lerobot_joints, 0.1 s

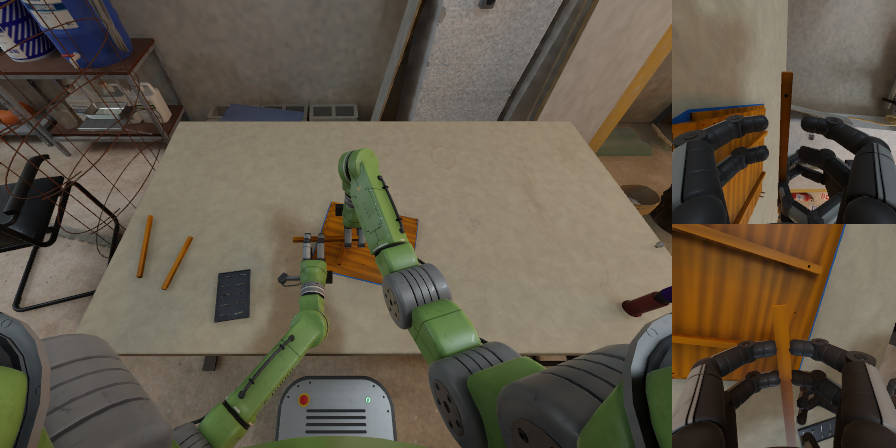R joints -17 15 40 46 127 143 -39, 521 -50 857, -19 0 -98, -98 0 19, 8, tips 18 -12 130, 18 12 130, -18 14 130, -18 -11 130. L joints -38 -24 11 95 85 44 78, 508 58 869, 98 0 -17, 17 0 98, 31, tips 18 24 131, 18 -23 130, -18 -24 130, -18 24 130. Torso joints 728. Base. Head 0 56. Camera 103 1 1563, 56 0 -83, 0 -100 0
{"right_j1.pos": -16.7, "right_j2.pos": 14.9, "right_j3.pos": 39.7, "right_j4.pos": 46.1, "right_j5.pos": 127.0, "right_j6.pos": 143.3, "right_j7.pos": -38.8, "right_grip.pos": 6, "right_thumb_x.pos": 18.4, "right_thumb_y.pos": -12.4, "right_thumb_z.pos": 130.1, "right_index_x.pos": 18.4, "right_index_y.pos": 11.7, "right_index_z.pos": 130.4, "right_middle_x.pos": -18.4, "right_middle_y.pos": 13.6, "right_middle_z.pos": 129.9, "right_ring_x.pos": -18.4, "right_ring_y.pos": -10.7, "right_ring_z.pos": 129.6, "left_j1.pos": -38.0, "left_j2.pos": -23.9, "left_j3.pos": 11.1, "left_j4.pos": 95.2, "left_j5.pos": 85.0, "left_j6.pos": 44.1, "left_j7.pos": 78.0, "left_grip.pos": 25, "left_thumb_x.pos": 18.4, "left_thumb_y.pos": 23.8, "left_thumb_z.pos": 130.7, "left_index_x.pos": 18.4, "left_index_y.pos": -23.5, "left_index_z.pos": 130.1, "left_middle_x.pos": -18.4, "left_middle_y.pos": -23.9, "left_middle_z.pos": 130.1, "left_ring_x.pos": -18.4, "left_ring_y.pos": 23.6, "left_ring_z.pos": 130.5, "t1.pos": 728.5, "forward.pos": 0.0, "left.pos": 0.0, "turn_left.pos": 0.0, "pan.pos": 0.0, "tilt.pos": 56.0}

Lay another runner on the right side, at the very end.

{"right_j1.pos": -16.7, "right_j2.pos": 14.8, "right_j3.pos": 39.8, "right_j4.pos": 46.1, "right_j5.pos": 126.9, "right_j6.pos": 143.4, "right_j7.pos": -38.8, "right_grip.pos": 0, "right_thumb_x.pos": 18.4, "right_thumb_y.pos": -8.0, "right_thumb_z.pos": 127.4, "right_index_x.pos": 18.4, "right_index_y.pos": 1.1, "right_index_z.pos": 124.8, "right_middle_x.pos": -18.4, "right_middle_y.pos": 4.8, "right_middle_z.pos": 125.9, "right_ring_x.pos": -18.4, "right_ring_y.pos": 0.1, "right_ring_z.pos": 122.9, "left_j1.pos": -36.2, "left_j2.pos": -20.9, "left_j3.pos": 11.1, "left_j4.pos": 92.4, "left_j5.pos": 86.1, "left_j6.pos": 41.8, "left_j7.pos": 77.8, "left_grip.pos": 25, "left_thumb_x.pos": 18.4, "left_thumb_y.pos": 23.8, "left_thumb_z.pos": 130.7, "left_index_x.pos": 18.4, "left_index_y.pos": -23.1, "left_index_z.pos": 129.9, "left_middle_x.pos": -18.4, "left_middle_y.pos": -23.9, "left_middle_z.pos": 130.1, "left_ring_x.pos": -18.4, "left_ring_y.pos": 23.3, "left_ring_z.pos": 130.5, "t1.pos": 728.5, "forward.pos": 0.0, "left.pos": 0.1, "turn_left.pos": 0.0, "pan.pos": 0.0, "tilt.pos": 56.0}
